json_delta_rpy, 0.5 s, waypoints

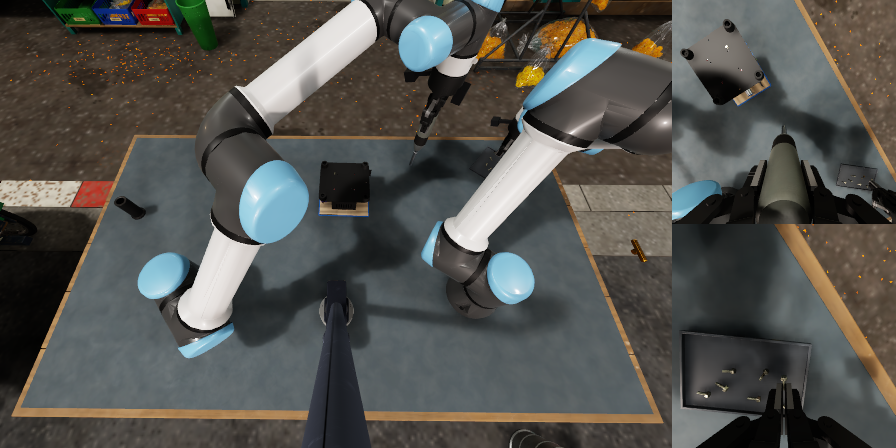R 599 -634 42, -1 1 -100, 82 -57 -1, 1. L 449 -241 328, 0 1 -100, 85 -53 0, 36. Camera -99 0 842, 43 0 -90, 1 -100 0

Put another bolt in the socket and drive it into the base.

{"right": {"position": {"x": -24.4, "y": 63.8, "z": 23.6}, "rotation": {"roll": 14.4, "pitch": 1.8, "yaw": 9.7}, "grip": 0.00}, "left": {"position": {"x": -0.1, "y": 2.2, "z": -1.2}, "rotation": {"roll": 0.0, "pitch": -0.1, "yaw": 0.0}, "grip": 0.31}}
